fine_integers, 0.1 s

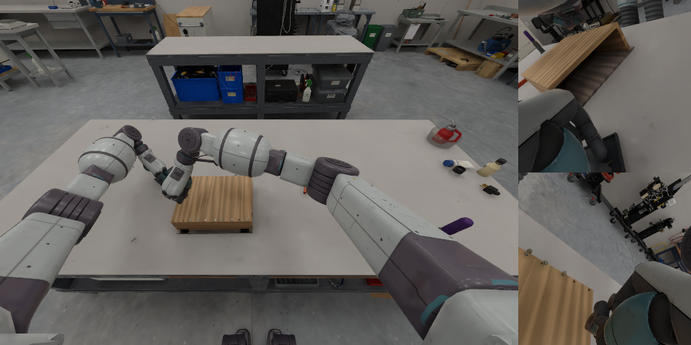R 544 321 131, 14 37 -92, -92 39 2, 0, tips 47 80 126, 30 52 79, 8 50 81. L 709 483 8, -2 -4 -100, 47 88 -4, 0, tips 24 -44 133, 27 -72 136, 8 -54 93. Base. Head 0 50. Camera 175 0 712, 64 0 -77, 0 -100 0
54379,32127,13114,-15332,23272,3395,0,4682,7950,12635,3030,5202,7928,790,5042,8061,70854,48309,774,-7588,-30387,632,0,2408,-4403,13346,2678,-7243,13588,840,-5437,9335,0,0,0,-6,8744

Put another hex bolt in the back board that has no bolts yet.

54361,32132,13092,-15337,23276,3394,0,4662,8031,12652,3029,5209,8004,793,5044,8051,70880,48289,673,-7598,-30383,610,0,2396,-4351,13374,2659,-7185,13535,835,-5450,9374,4,6,0,-13,8737
